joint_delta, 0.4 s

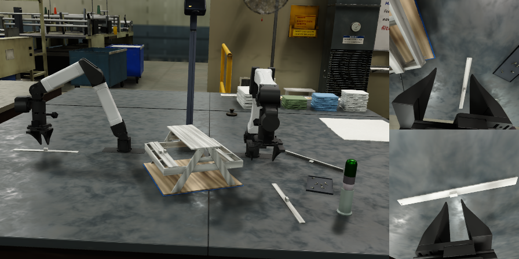R joints -76 21 96 62 84 -77, 124 -650 46, 10 1 -99, -2 100 1, 30. L joints 1 25 76 79 90 1, 398 295 111, -1 1 -100, 1 100 1, 75. Camera 1751 82 589, -96 -3 -27, -4 100 3

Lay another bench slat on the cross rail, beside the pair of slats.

R526512498497556528500
